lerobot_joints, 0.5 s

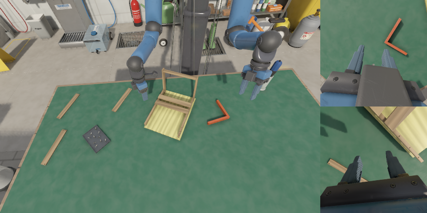R joints 0 8 89 0 -97 47, 489 -216 108, 0 1 -100, 73 68 1, 56. L joints 14 3 118 5 -101 -55, 494 302 239, 34 0 -94, -64 -74 -23, 44. Torso joints 775. Base. Camera 1017 67 802, -55 -19 -81, -24 97 -6
{"right_j1.pos": 0.3, "right_j2.pos": 8.2, "right_j3.pos": 89.4, "right_j4.pos": 0.3, "right_j5.pos": -97.4, "right_j6.pos": 47.0, "right_grip.pos": 60, "left_j1.pos": 14.3, "left_j2.pos": 3.3, "left_j3.pos": 117.5, "left_j4.pos": 5.2, "left_j5.pos": -101.4, "left_j6.pos": -54.9, "left_grip.pos": 47, "t1.pos": 775.3, "forward.pos": 0.0, "left.pos": 0.0, "turn_left.pos": 0.0}

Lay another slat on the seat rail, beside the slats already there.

{"right_j1.pos": 16.6, "right_j2.pos": 9.5, "right_j3.pos": 87.9, "right_j4.pos": 0.2, "right_j5.pos": -97.3, "right_j6.pos": 2.3, "right_grip.pos": 60, "left_j1.pos": 14.2, "left_j2.pos": 3.3, "left_j3.pos": 117.5, "left_j4.pos": 5.1, "left_j5.pos": -101.4, "left_j6.pos": -54.9, "left_grip.pos": 47, "t1.pos": 775.3, "forward.pos": 0.1, "left.pos": -0.1, "turn_left.pos": 0.0}
